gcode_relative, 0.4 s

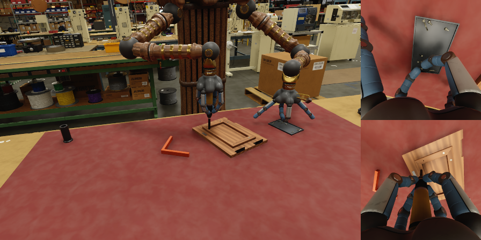R 625 -162 139, -1 -1 -100, 71 70 -1, 24, tips 0 -22 178, 24 -4 178, 6 21 177, -19 4 178. L 623 256 26, -1 0 -100, 95 -31 -1, 9, tips 0 15 163, 146 0 157, 0 -14 163, -146 0 157. Base. Camera 1595 -454 589, -89 13 -44, 17 98 -5

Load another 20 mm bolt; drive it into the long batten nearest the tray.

T1 G91 G1 X0.0 Y0.0 Z0.0 A0.0 B0.0 C0.0 S9.0
T2 G91 G1 X0.6 Y-0.6 Z-19.7 A0.4 B-0.2 C1.0 S9.0
